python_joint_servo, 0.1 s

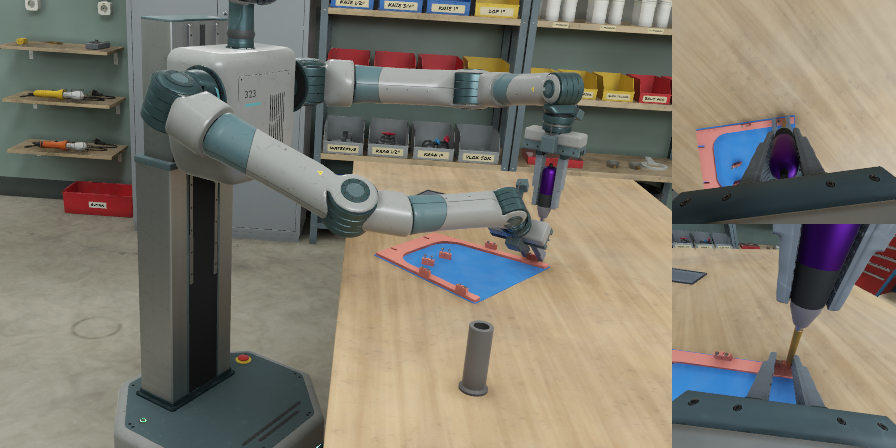R joints 66 -8 -67 47 -89 52 -49, 710 300 27, 5 79 -61, 100 -6 0, 28. L joints 90 38 -80 75 -93 100 -56, 718 302 157, 0 1 -100, 100 -6 0, 34. Torso joints 600. Base. Camera 1167 -1331 632, -50 80 -33, 84 54 6
right.servo_j([1.153, -0.147, -1.170, 0.827, -1.551, 0.901, -0.847])
right.gripper.move(0.028)
left.servo_j([1.573, 0.656, -1.392, 1.314, -1.626, 1.749, -0.976])
left.gripper.move(0.034)
torso.move(0.600)
base.move(0.000, 0.000, 0.000)

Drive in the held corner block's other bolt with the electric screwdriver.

right.servo_j([1.154, -0.148, -1.171, 0.823, -1.551, 0.905, -0.846])
right.gripper.move(0.000)
left.servo_j([1.567, 0.656, -1.396, 1.316, -1.632, 1.742, -0.976])
left.gripper.move(0.000)
